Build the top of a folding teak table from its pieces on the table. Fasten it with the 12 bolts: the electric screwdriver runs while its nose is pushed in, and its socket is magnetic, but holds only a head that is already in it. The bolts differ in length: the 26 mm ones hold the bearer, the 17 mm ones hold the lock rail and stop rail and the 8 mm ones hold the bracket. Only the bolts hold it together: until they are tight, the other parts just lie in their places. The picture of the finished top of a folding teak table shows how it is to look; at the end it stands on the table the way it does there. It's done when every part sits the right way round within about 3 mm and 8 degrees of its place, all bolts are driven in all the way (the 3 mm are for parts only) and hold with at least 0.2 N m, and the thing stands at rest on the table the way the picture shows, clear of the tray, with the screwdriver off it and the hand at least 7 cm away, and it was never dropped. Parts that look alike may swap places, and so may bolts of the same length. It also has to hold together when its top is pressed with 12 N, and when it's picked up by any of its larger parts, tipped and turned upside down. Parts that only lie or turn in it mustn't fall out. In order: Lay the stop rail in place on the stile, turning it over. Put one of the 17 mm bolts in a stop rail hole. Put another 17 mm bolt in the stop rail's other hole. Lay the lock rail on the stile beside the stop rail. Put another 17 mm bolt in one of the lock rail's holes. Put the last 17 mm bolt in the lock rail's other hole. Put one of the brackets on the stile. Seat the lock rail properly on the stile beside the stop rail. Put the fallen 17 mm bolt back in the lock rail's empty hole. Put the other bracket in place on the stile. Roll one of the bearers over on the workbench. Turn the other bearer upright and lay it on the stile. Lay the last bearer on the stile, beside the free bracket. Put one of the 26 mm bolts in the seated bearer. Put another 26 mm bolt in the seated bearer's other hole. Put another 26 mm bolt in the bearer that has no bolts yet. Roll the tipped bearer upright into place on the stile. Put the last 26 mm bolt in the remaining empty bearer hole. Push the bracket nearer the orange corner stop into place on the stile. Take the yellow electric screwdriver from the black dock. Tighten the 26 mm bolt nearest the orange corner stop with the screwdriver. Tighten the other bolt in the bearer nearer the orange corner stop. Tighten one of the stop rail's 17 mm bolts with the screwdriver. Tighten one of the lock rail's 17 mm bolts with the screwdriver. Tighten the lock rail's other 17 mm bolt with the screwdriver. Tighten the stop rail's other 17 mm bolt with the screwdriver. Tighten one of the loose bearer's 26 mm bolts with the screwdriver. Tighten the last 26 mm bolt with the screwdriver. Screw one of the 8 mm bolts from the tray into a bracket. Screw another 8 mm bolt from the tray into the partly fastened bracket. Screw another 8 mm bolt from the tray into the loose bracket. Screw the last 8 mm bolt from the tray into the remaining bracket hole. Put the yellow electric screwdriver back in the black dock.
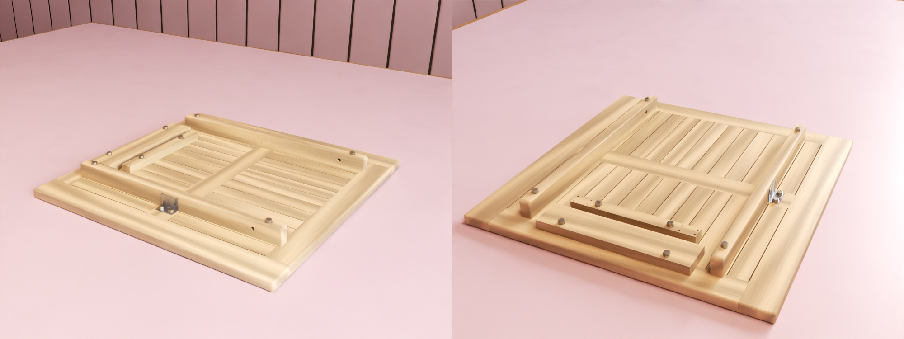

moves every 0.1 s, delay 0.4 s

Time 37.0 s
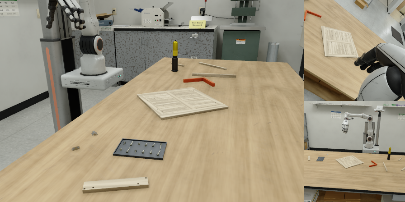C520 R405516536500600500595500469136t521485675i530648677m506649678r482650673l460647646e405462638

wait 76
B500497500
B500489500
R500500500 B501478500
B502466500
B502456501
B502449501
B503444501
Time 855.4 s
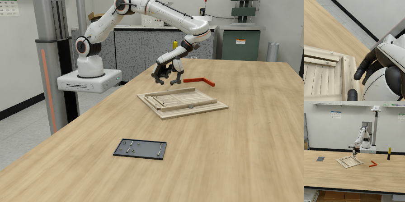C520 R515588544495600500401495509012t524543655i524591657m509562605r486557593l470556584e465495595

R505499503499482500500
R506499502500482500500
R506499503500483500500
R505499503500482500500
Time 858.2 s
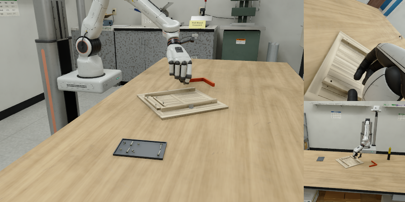C520 R535589550500600496525496403012t524543655i524591657m509562605r486557593l470556584e440470615

hold
hold
hold
hold
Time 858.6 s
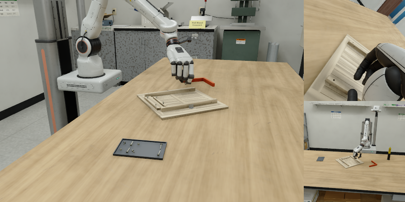C520 R536589550501600497534496406012t524543655i524591657m509562605r486557593l470556584e439470615

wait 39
R500501501
R503506502
R505511502499500500500
R506514502
R504513502
R502510501
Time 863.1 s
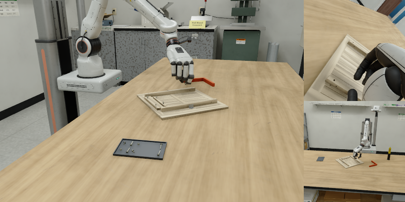C520 R536589551501600497534496406012t524543655i524591657m509562605r486557593l470556584e439470615

R500508500500501499500
R499508500
R499507500
R499505500
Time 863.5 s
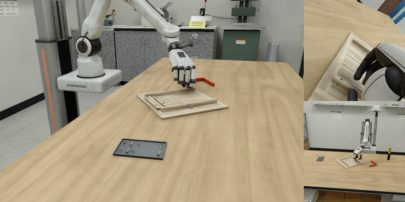C520 R539595551501600496534496406012t524543655i524591657m509562605r486557593l470556584e443472614

R499502500
hold
hold
hold
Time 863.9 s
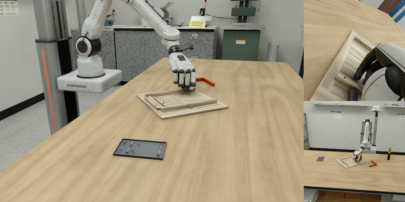C520 R539599551501600496533496406012t524543655i524591657m509562605r486557593l470556584e445473613

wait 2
Rt500503500i500497500
Rt500505500i500495500
Ri501494500
Rt500503500i501494500
Rt500502500i501494500
Rt500502500i500494500
Rt500503500i500494500
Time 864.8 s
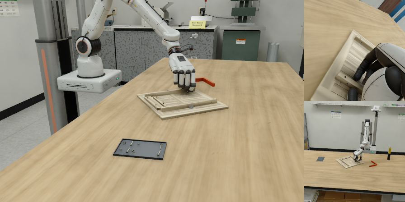C520 R539599551501600496533496406009t524545655i525589657m509562605r486557593l470556584e446473613

Rt500504500i501494500
Rt500500499i500498499
R499500501t501503499i501497498m499500499r500500499l500500499
Rt501505498i501495497m500499495r500500496l501500496
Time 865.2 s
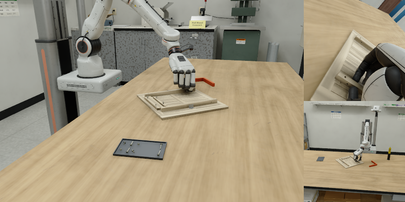C520 R539599551501600496533496406002t524549655i526581657m509562605r486557593l470556584e446473613

hold
Rm500500495r500500496l501501496
Rt500505498m500500495r500500496l501501496
Rr500500496
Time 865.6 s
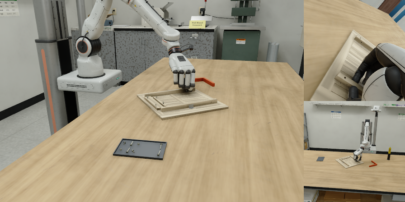C520 R539599551501600496533496406000t524550654i526578657m509562605r486557593l470556584e446473613

Rm500500496r500501496l500500497
Ri501494497m500500496r500501496l500500497
Rm500500496r500501496l500500497
Rm500500496r500501496l500501497
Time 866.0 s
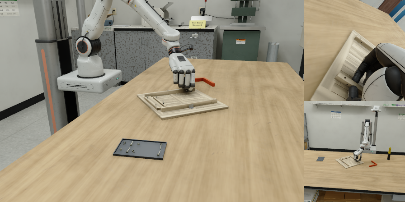C520 R539599551501600496533496406000t525551655i526577657m509562599r486557588l471557579e446473613

Rm500501496
Rr499502498l500501498
Rm500502498l499501499
Rr499502499l499501499
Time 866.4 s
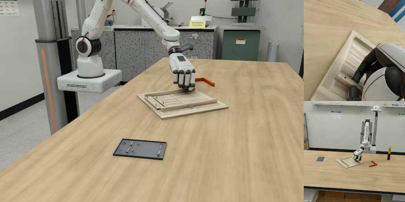C520 R539599551501600496533496406000t524551655i526577657m509562593r486558583l471557575e446473613

Rl499502499
hold
R499499500i501495498
R499498500
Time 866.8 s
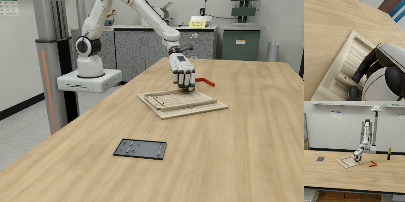C520 R539599551501600496533496406000t524551655i526577657m509563590r485560580l470558573e446473613

R498498500500500499500
R498498500
R499498500
R499498500501500499500
hold
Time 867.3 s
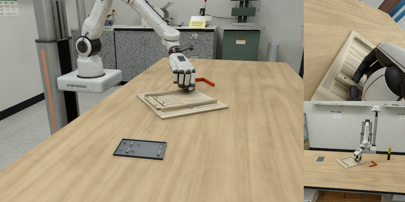C520 R539599551501600496533496406000t524551655i527577657m509564589r485561579l469560572e446473613

hold
R499499501499499500500t501505498i501494497
hold
R499499502500499500500
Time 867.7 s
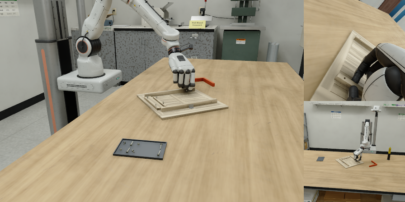C520 R539599551502600497533496406000t524551655i527577657m509564589r485561579l469560572e445473613

hold
R498500502
R498500502500499500500
R498500503
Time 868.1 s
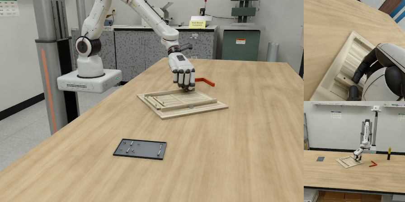C520 R539599551503600496534495406000t525551655i527577657m509564589r485561579l469560572e445473613

hold
hold
hold
hold
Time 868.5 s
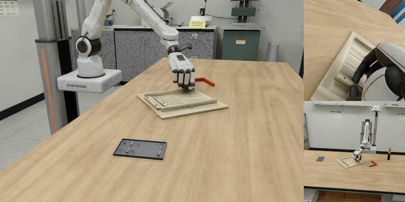C520 R539598552503600496535496406000t525552655i527578657m509564589r485561579l469560572e444472613

hold
hold
hold
hold
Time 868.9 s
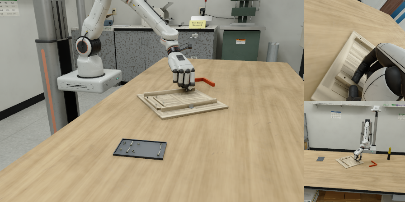C520 R538598552503600497535496406000t525552655i527578658m509564589r485561579l469560572e444472613

hold
hold
hold
hold
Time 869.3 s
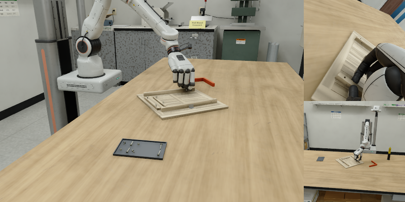C520 R538598552503600497535496406000t525552655i527578658m509564589r485561579l469560572e444472613

hold
hold
hold
hold
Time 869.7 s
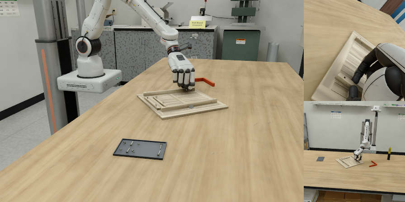C520 R538598552503600497535496406000t525551655i527578657m509564589r485561580l468560572e444472613

hold
hold
hold
hold
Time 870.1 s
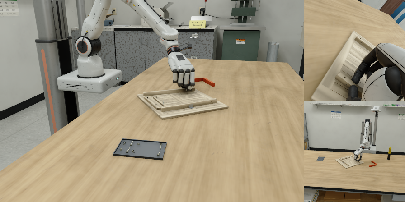C520 R538598552503600497535496406000t525551655i527577657m509564589r485561579l469560572e444472613

hold
hold
hold
hold
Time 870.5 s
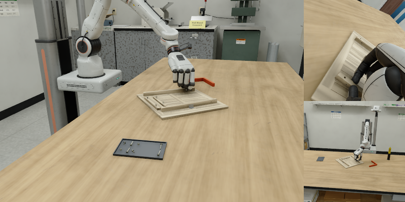C520 R538598552503600497535496406000t525551655i527577657m509564589r485561579l469560572e444472613

hold
hold
hold
hold
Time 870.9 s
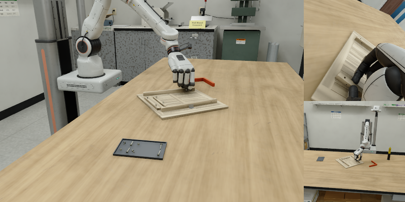C520 R538598552503600497535496406000t525551655i527577657m509564589r485561579l469560572e444472613

hold
hold
hold
hold
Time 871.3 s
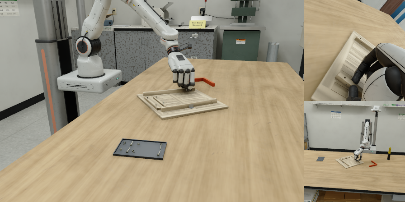C520 R538598552503600497535496406000t525551655i527577657m509564589r485561579l469560572e444472613

hold
hold
hold
hold
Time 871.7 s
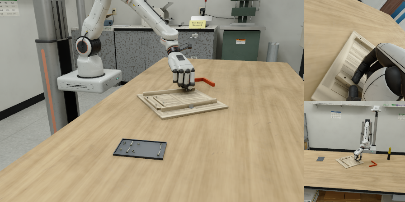C520 R538598552503600497535496406000t525551655i527577657m509564589r485561579l469560572e444472613

hold
hold
hold
hold
